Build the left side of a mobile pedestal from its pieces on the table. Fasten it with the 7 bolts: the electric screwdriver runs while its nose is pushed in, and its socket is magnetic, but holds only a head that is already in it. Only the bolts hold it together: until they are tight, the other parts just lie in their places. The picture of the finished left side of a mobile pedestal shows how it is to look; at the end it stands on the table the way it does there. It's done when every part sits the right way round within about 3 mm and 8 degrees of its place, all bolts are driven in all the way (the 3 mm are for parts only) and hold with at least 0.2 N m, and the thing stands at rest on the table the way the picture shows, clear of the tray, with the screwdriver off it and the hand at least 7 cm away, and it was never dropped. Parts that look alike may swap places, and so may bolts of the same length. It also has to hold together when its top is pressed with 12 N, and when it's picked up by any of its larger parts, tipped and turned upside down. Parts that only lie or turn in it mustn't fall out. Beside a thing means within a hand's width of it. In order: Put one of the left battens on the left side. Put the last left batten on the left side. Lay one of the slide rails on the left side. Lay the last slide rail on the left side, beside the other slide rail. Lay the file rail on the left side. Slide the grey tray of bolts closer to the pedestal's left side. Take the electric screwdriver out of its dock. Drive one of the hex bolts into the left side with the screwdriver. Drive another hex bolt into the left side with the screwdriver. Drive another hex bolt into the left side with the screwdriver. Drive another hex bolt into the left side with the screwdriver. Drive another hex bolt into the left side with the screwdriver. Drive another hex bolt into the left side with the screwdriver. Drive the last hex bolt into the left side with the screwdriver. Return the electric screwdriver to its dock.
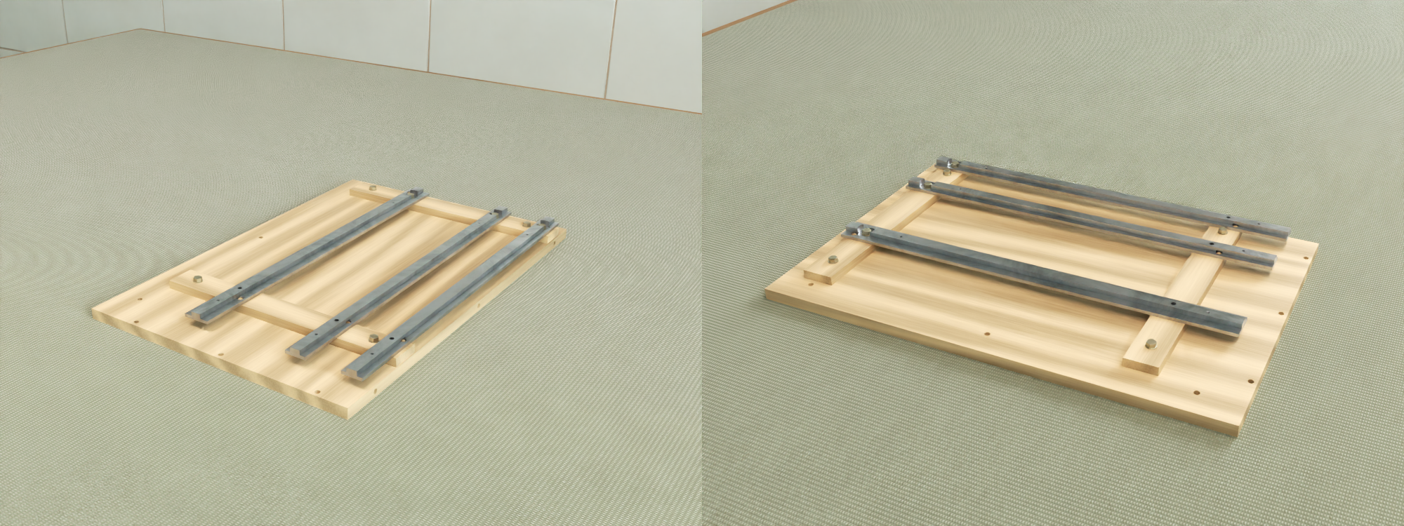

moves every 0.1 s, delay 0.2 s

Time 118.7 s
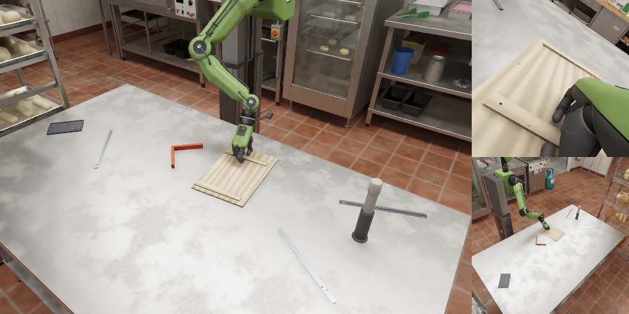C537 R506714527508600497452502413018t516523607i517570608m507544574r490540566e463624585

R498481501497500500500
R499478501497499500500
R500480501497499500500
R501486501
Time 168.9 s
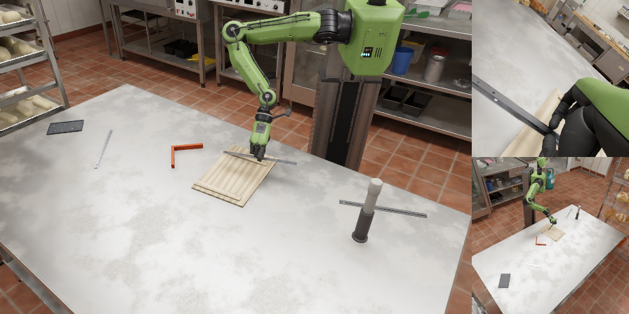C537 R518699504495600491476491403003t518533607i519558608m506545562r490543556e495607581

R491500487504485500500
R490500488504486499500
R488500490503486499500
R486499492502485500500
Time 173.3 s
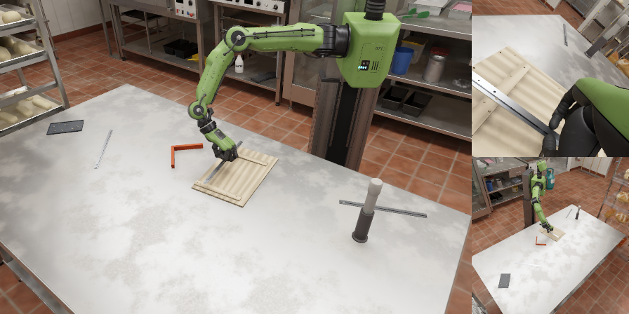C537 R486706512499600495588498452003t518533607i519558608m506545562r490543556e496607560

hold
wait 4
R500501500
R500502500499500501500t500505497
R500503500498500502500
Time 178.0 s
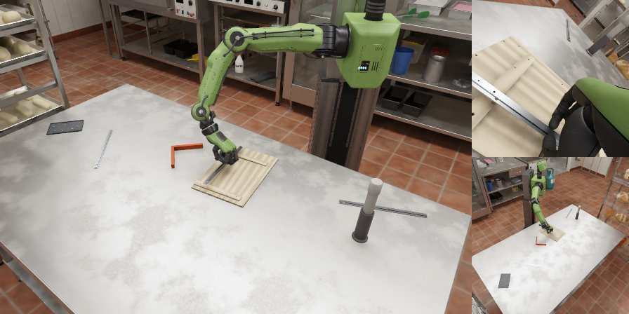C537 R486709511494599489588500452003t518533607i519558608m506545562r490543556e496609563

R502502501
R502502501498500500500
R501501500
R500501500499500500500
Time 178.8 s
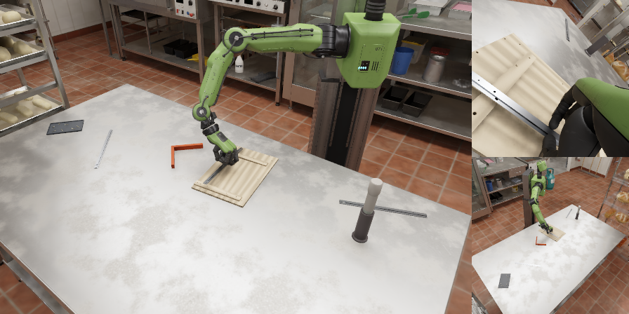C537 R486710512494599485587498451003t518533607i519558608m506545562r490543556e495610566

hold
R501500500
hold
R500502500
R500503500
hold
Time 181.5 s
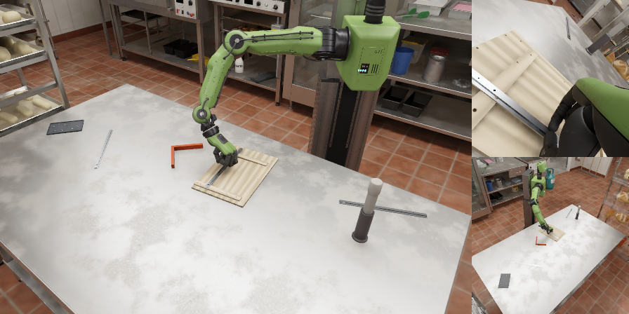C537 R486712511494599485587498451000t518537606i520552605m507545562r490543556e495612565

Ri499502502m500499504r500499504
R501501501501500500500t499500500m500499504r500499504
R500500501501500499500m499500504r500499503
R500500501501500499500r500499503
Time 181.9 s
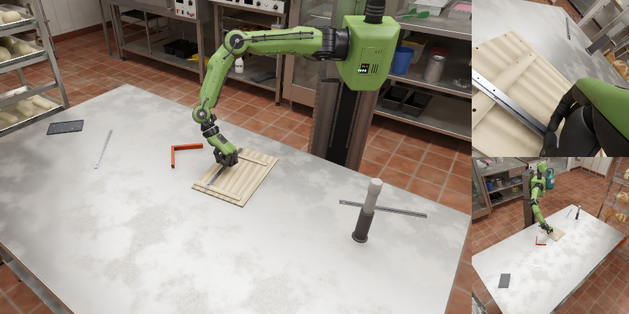C537 R486712511494599486587498451000t518537606i519553606m507544567r490542560e495612565

R500499501i499502502m499500503
R500499501501500500500t500498500i499505501m500500503r500500503
Rt500496500i499507501m500500504r500500503
Ri499506500
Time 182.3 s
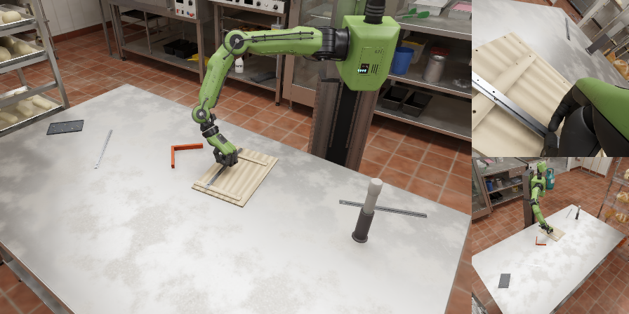C537 R486712511495599487587498451000t517536606i519554607m506543571r490540563e496612565

hold
hold
Ri500501500
hold
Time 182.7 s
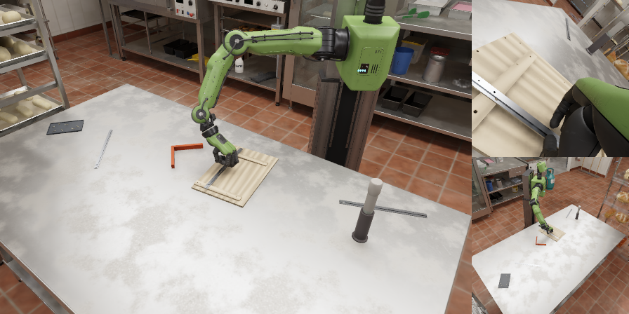C537 R486712511495599488587498451005t517533606i518562608m506544574r490540566e496612564

R500499500500500500500
hold
hold
R501500500
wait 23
R500499500
R500496500
R500490500e500490500
R501483500e500483500
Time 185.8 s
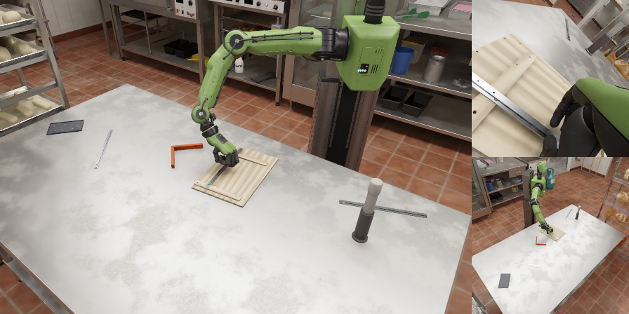C537 R486711511495599488587498451005t517533606i518562608m506544574r490540566e496611564

R501477500e500477500
R501471500e500471500
R500467501e500467500
R501465501e500463501
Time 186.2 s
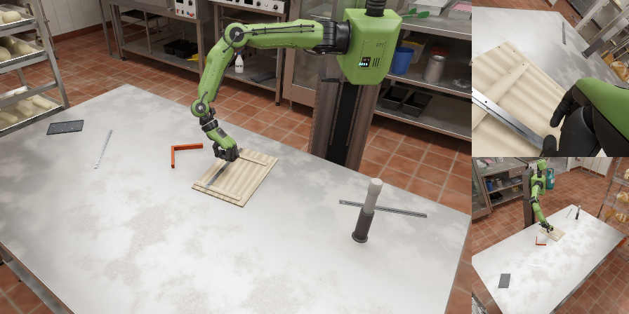C537 R486702511496599488587497451005t517533606i518562608m506544574r490540566e496603564

R502465502e500460501
R502465503e500457502
R502467503e499457503
R503472504e499459503
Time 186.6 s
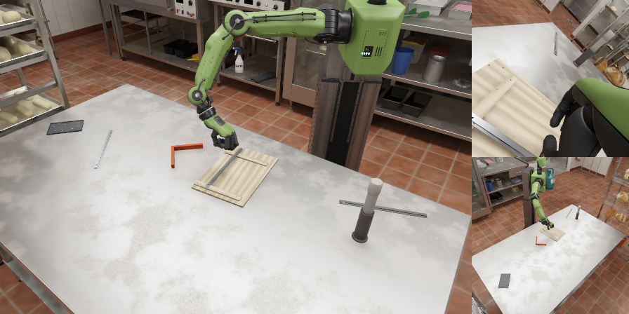C537 R486689511500599488588495452005t517533606i518562608m506544574r490540566e496592563

R504478504e499464504
R504486504e499472504
Re499481503
hold
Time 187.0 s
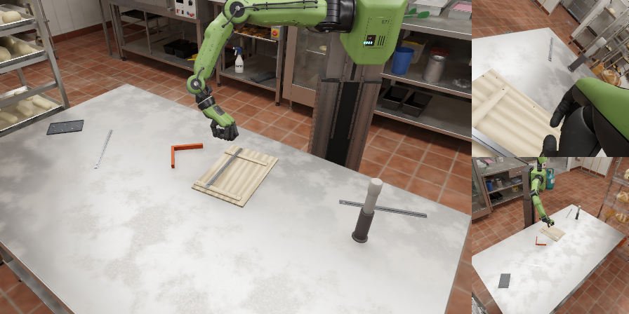C537 R486680511498599488588496452005t517533606i518562608m506544574r490540566e496582564

hold
hold
R499499499
hold
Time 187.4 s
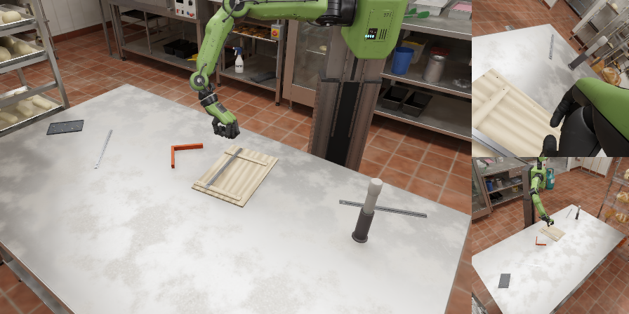C537 R486680512495599488587498451005t517533606i518562608m506544574r490540566e496580564

R500498500
R500495500e500495500
R500488500e500488500
R501480500e500480500
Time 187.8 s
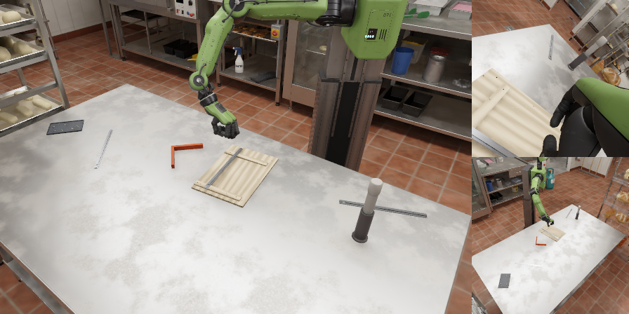C537 R486679511495599488587498451005t517533606i518562608m506544574r490540566e496579564

R501474500e500475500
R501470501e500470500
R501467501e500466500
R501465501e500462501
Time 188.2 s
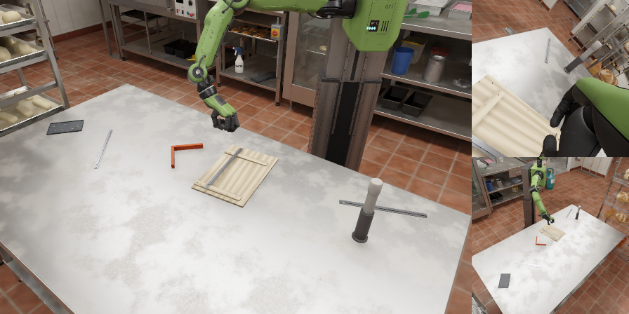C537 R486669511496599488587497451005t517533606i518562608m506544574r490540566e496570564

R501465501e500459501
R502466503e500457502
R503468504e499458503
R503473504e499461504
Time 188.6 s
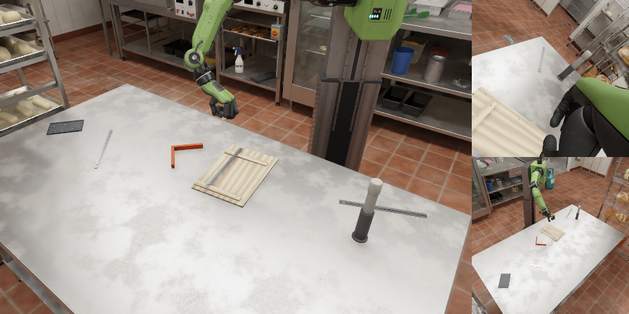C537 R485656510499599488588495452005t517533606i518562608m506544574r490540566e496559563

R503480504e499466504
R503488504e499475504
Re499484503
hold
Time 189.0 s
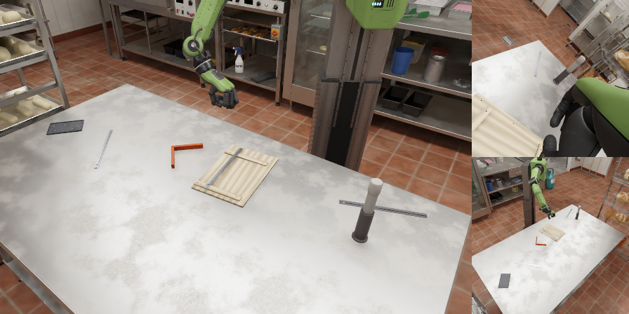C537 R486648511497599488587496452005t517533606i518562608m506544574r490540566e496550564

hold
hold
hold
hold
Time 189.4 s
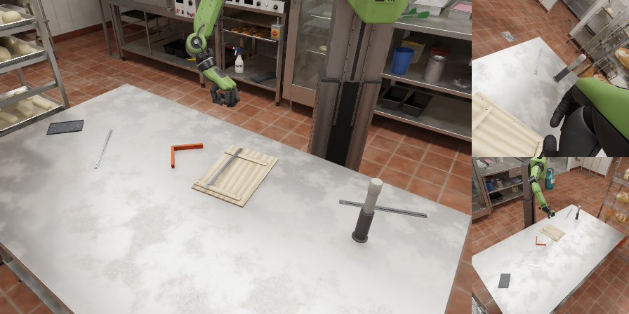C537 R486648512495599488587498451005t517533606i518562608m506544574r490540566e496548564

hold
hold
R501500499 B500500504
R504499496500499500500 B500500511
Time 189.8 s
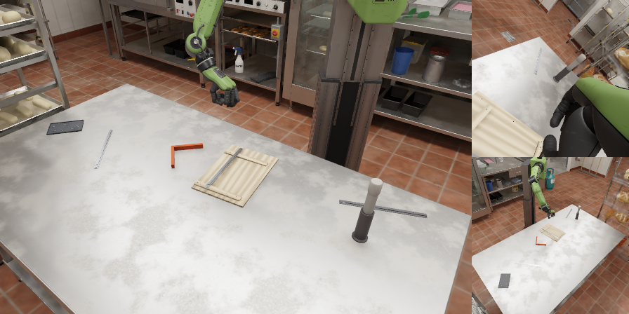C537 R486648512495599488587498451005t517533606i518562608m506544574r490540566e496548564

R509497490500497501500 B500500522
R514495485500496501500 B500500532
R517495483500496502500 B500500542
R518495485500496502500 B500500550
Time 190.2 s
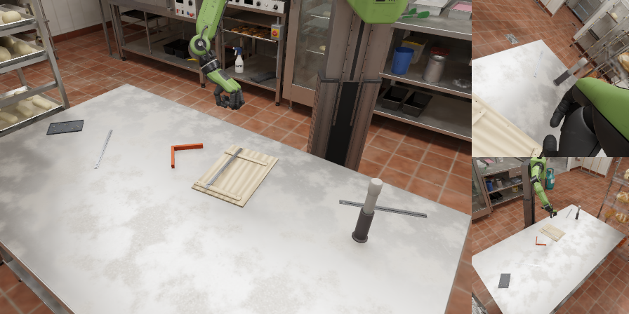C537 R494647501495599487591499459005t517533606i518562608m506544574r490540566e498546555

R517494487500496501500 B500500558
R516494490500497501500 B500500565
R515495491500497501500 B500500571
R514496493499497501500 B500500576
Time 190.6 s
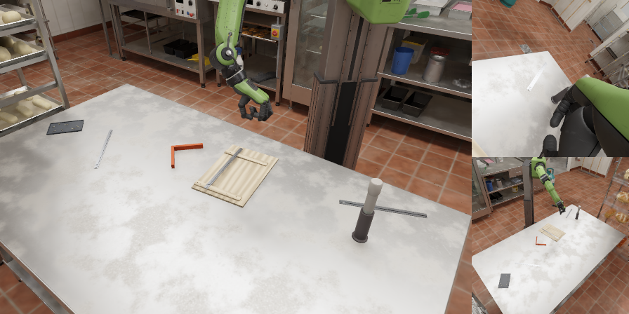C537 R518645476496599486598501479005t517533606i518562608m506544574r490540566e508543530

R512496494499497501500 B500500580
R510497497 B500500582
R508497498500499501500 B500500584
R506498499500499500500 B500500585
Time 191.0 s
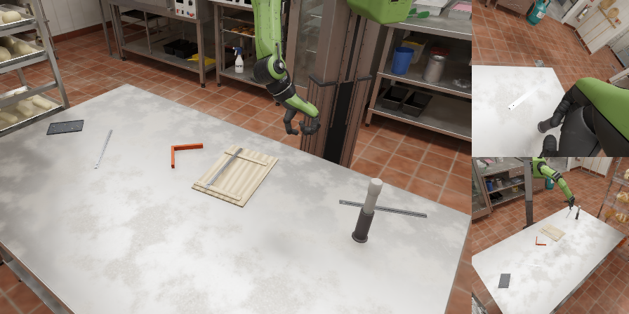C537 R552643454499599485600502506005t517533606i518562608m506544574r490540566e527540503

R504498500500499500500 B500500584
R501499501 B500500581
R497500501 B500500578
R494502501500501500500 B500500574
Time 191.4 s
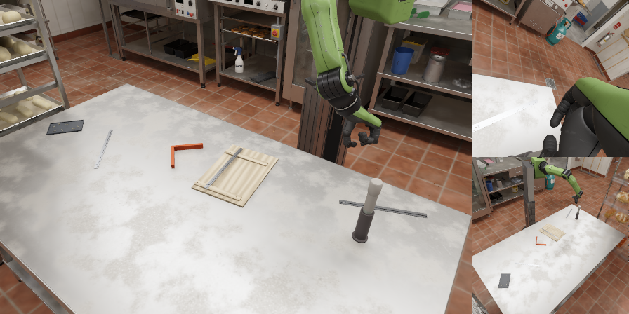C537 R589643441502599485595503531005t517533606i518562608m506544574r490540566e552540482

R492502500500502499500 B500500568
R490502499500502499500 B500500561
R487503498501503499500 B500500553
R485504497501503499500 B500500545
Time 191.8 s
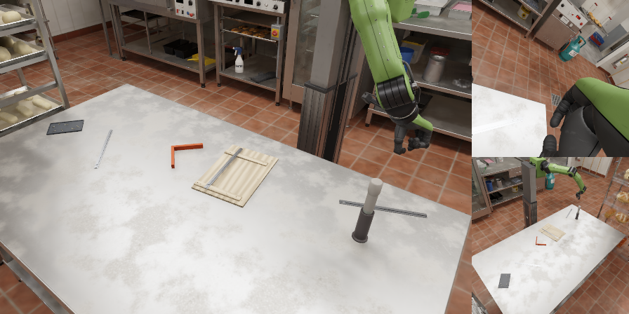C537 R617644437506599486588502547005t517533606i518562608m506544574r490540566e573541471

R483505497501503499500 B500500536
R481505496501503499500 B500500527
R480505495501504499500 B500500517
R478505495501504499500
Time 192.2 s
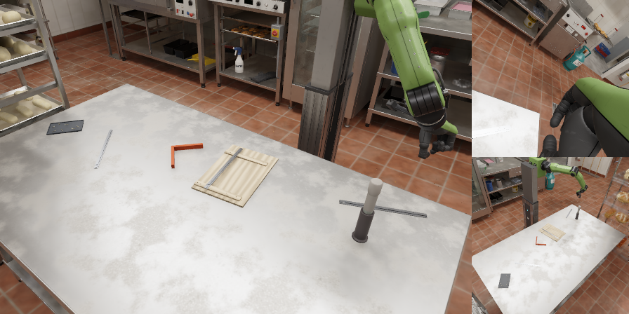C537 R627646435508599488585500553005t517533606i518562608m506544574r490540566e583544467

R478505495501504500500 B495500501
R481504496501503500500 B487500499
R488502499501502500500 B478500500
R492500502 B469500499
